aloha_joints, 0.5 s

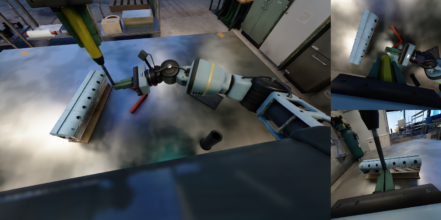R joints 99 22 -79 88 -44 28 -69, 533 120 896, 0 99 -17, 100 0 0, 1. L joints 146 27 -89 83 111 -103 59, 537 133 1061, -1 -1 -100, 0 -100 1, 30. Torso joints 326. Base. Camera 207 -11 1211, 51 -9 -85, -17 -99 0
[2.556, 0.464, -1.557, 1.447, 1.929, -1.806, 1.030, 0.27, 1.733, 0.381, -1.388, 1.539, -0.772, 0.481, -1.208, 0.01, 0.326, 0.000, 0.000, 0.000]

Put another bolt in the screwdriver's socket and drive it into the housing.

[2.560, 0.459, -1.556, 1.440, 1.930, -1.814, 1.026, 0.00, 1.729, 0.382, -1.380, 1.541, -0.769, 0.483, -1.214, 0.00, 0.326, 0.000, 0.000, 0.000]
